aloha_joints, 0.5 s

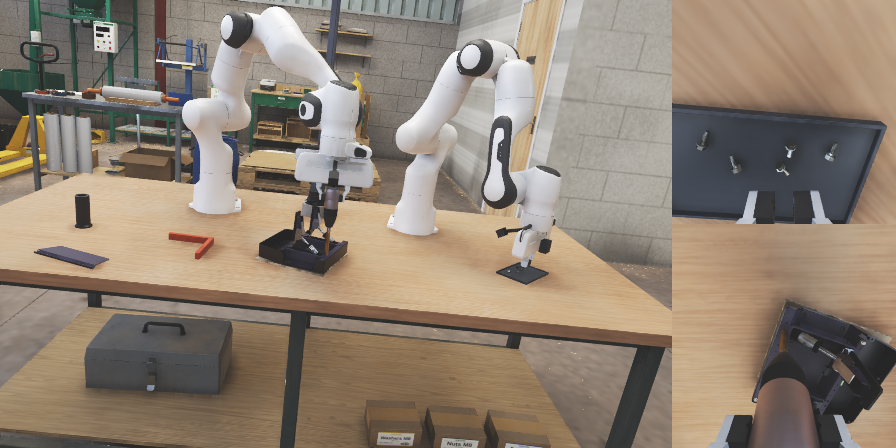R joints 52 21 -11 109 5 50 39, 532 53 212, 1 0 -100, -1 -100 0, 37. L joints -40 21 -2 147 3 12 5, 385 657 35, 0 0 -100, -76 65 0, 11. Camera 1781 45 527, -95 2 -30, -1 99 10
[-0.698, 0.363, -0.033, 2.566, 0.060, 0.213, 0.079, 0.13, 0.900, 0.368, -0.194, 1.902, 0.084, 0.869, 0.683, 0.46]

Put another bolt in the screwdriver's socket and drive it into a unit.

[-0.576, 0.360, -0.135, 2.558, 0.193, 0.233, 0.463, 0.15, 0.900, 0.369, -0.194, 1.900, 0.084, 0.872, 0.683, 0.34]
